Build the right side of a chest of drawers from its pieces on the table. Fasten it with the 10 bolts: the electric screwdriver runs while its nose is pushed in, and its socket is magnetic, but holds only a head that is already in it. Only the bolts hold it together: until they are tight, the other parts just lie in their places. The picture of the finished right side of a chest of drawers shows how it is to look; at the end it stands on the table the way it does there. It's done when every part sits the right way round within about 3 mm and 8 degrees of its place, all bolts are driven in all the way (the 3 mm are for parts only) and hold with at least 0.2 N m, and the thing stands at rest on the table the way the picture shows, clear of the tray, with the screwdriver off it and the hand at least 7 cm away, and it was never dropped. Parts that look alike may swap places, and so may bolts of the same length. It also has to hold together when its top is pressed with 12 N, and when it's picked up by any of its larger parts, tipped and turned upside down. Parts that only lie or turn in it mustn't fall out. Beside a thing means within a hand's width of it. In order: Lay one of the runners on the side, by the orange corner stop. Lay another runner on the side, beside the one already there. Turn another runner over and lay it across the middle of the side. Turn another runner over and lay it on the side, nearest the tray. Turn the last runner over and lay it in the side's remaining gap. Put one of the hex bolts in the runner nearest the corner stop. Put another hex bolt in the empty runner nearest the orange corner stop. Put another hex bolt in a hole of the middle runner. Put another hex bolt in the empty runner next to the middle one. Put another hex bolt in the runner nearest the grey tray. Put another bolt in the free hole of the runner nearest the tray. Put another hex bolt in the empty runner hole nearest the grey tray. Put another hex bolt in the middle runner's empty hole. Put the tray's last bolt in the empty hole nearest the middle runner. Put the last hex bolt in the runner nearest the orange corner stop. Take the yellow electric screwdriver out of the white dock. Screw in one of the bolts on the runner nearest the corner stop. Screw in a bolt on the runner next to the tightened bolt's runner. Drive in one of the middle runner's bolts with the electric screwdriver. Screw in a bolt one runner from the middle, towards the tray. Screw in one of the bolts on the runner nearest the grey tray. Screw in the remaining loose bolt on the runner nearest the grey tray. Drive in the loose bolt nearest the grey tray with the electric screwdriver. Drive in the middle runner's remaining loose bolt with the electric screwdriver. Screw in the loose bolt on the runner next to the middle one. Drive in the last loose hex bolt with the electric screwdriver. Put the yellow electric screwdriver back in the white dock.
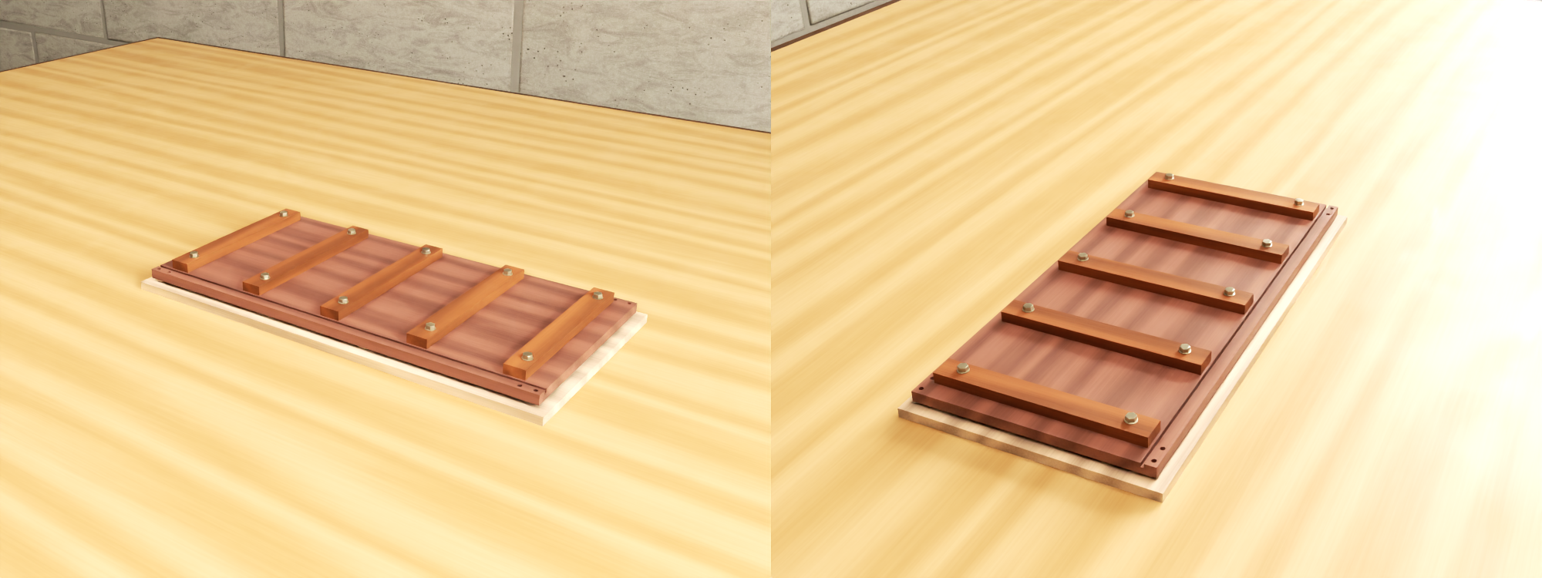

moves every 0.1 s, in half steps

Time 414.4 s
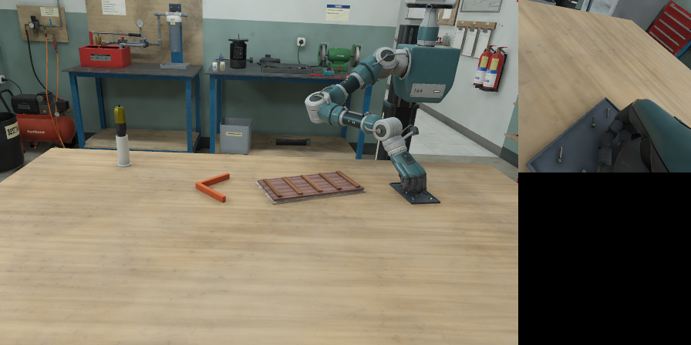C522 R627628536514599505546499411000t517539606i519552608m507544569r490541561l479540555e561581622

R466452496493490513500i500499500r500500502
R439446492488482523500m500500501
R413448488482476529500l500499501
R401456487478472534500m499500501
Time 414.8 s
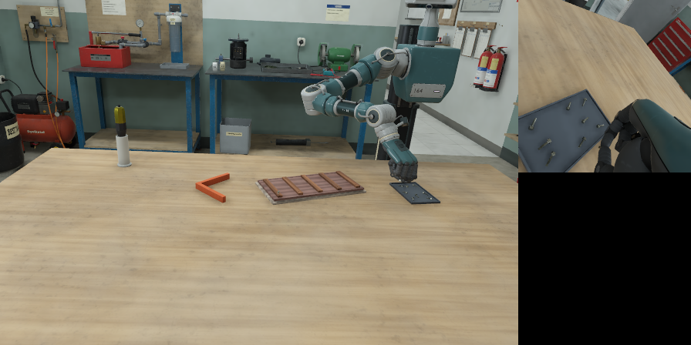C522 R613618533498600496557498418000t517539606i519552608m507544570r490541563l479540557e557574623

R397466487476470534500
R397474487474470534500m500500501r500500501
R395480487472470532500
R391486487468470530500m500500501
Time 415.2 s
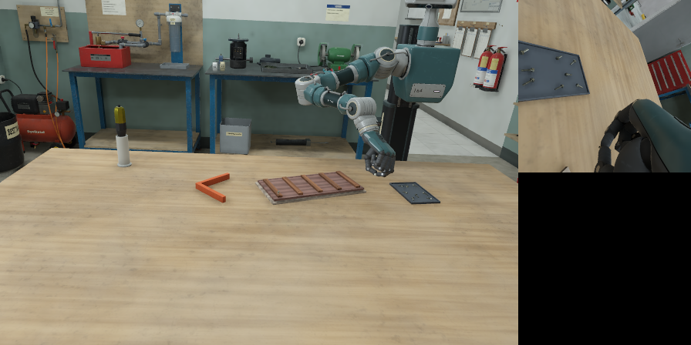C522 R591613529478594475573499432000t517539606i519552608m507543571r490541563l479539557e551567630

R389490487466470530500
R391492487466472528500
R393496487466472526500l500500501
R395500487465472522500
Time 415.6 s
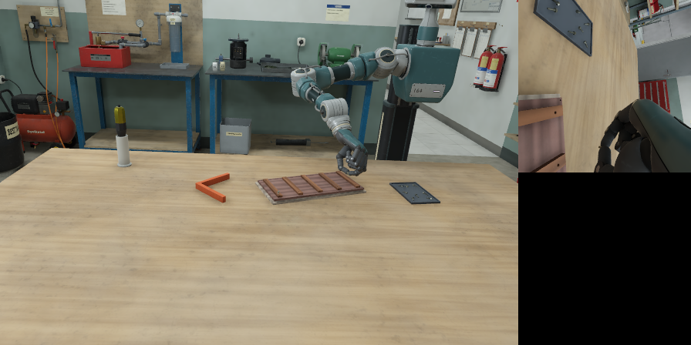C522 R568612525470581449586499448000t517539606i519552608m506543571r490541564l479539557e546561639

R399504487465472522500
R401504487463472521500e505538520
R403510488463472519500
R401520491463474515500
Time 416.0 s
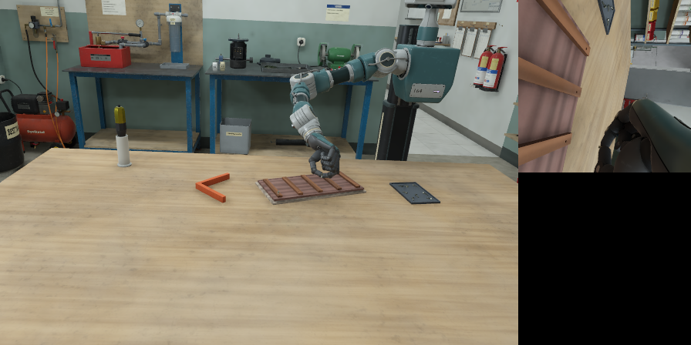C522 R548612521473562426594500465000t517540606i519552608m506543571r490541564l479539558e547566643

R403526486463474515500
R425536491471480510500
R455538493480486507500
R482524497
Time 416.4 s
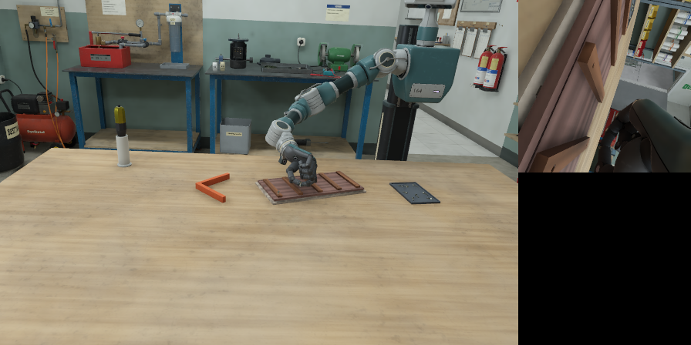C522 R534619519480546413597499478000t517540606i519552608m506543571r490541564l479539558e554580637

hold
hold
hold
hold
hold
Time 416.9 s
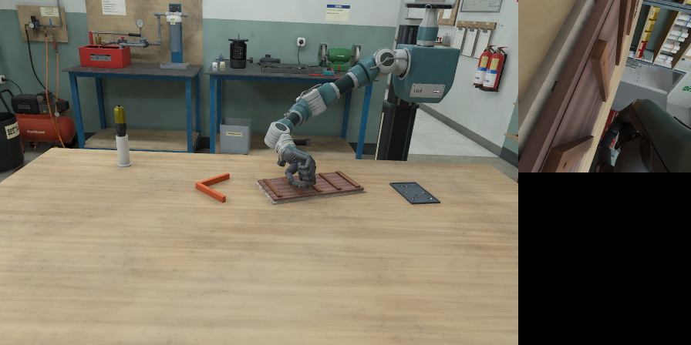C522 R534620518480546413597500478000t517540606i519552608m506543571r490541564l479539558e555581635

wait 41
Ri500498499
hold
hold
hold
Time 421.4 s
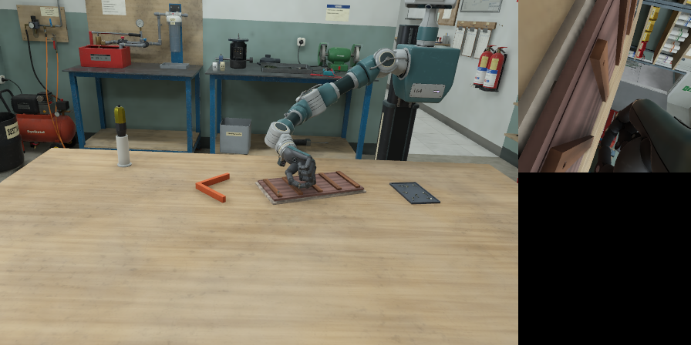C522 R534620518480546413597500478000t517539606i519552608m506543571r490541564l479539558e555581635

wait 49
R502500504
R502502504
R502506504
R500506502
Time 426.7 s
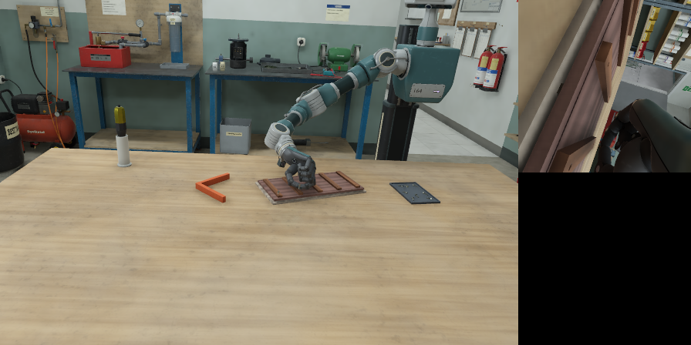C522 R534621519480546413597500478000t517539606i519552608m506543571r490541564l479539558e555581635

R500506502
R502504502
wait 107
R502498504
R502500504
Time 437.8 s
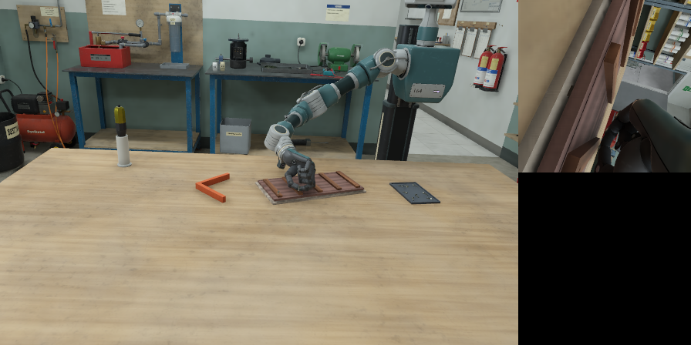C522 R534622519480546413597500478000t517539606i519552608m506543571r490541564l479539558e556582635

hold
R502498504
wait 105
R502498502
R502500502
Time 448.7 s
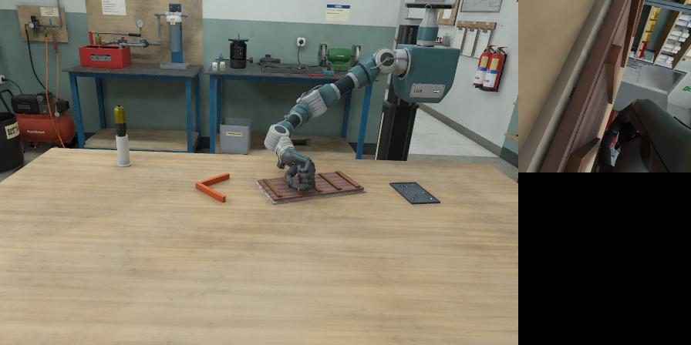C522 R534622519480546413597500478000t517539606i519552608m506543571r490541564l479539558e556582635

hold
hold
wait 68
Ri500499499
Rt500501500
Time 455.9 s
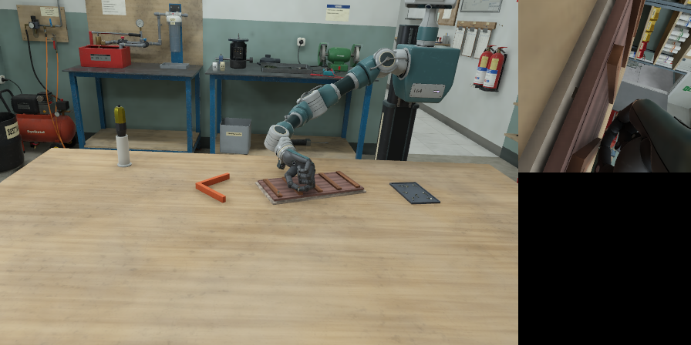C522 R534622519480546413597500478000t517539606i519552608m506543571r490541564l479539558e556582635

Rt500499500i500501500
Rt500498500
Rt500497500i500502500
Rt500495500i499506500m500500501r500500501
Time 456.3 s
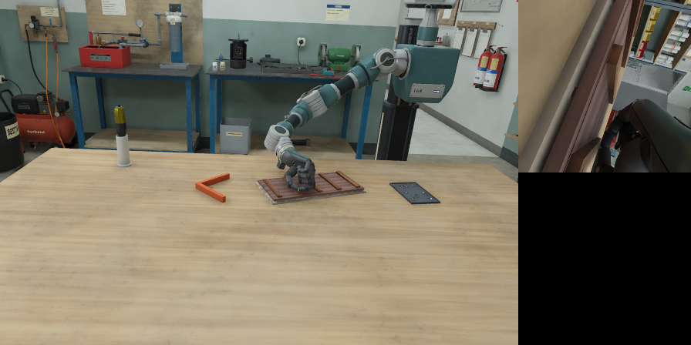C522 R534622519480546413597500478000t517538606i519553608m506543571r490541564l479539558e556582635

Rt500497500m500500502l500500501
Rr500499502
Rm500500502l500500501
Rl500500501
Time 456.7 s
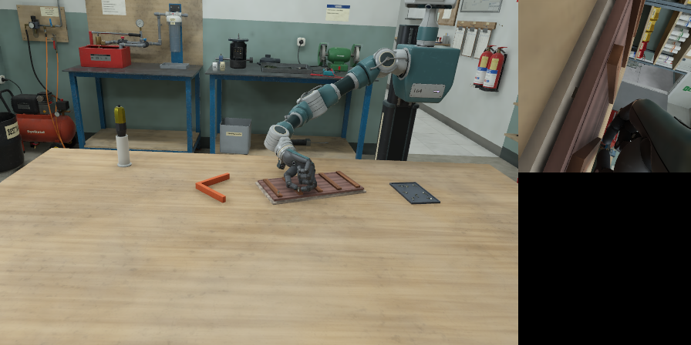C522 R534622519480546413597500478001t517535606i518559608m506543573r490540566l479539559e556582635

R502494502
R502490502
R502484502
R500484504
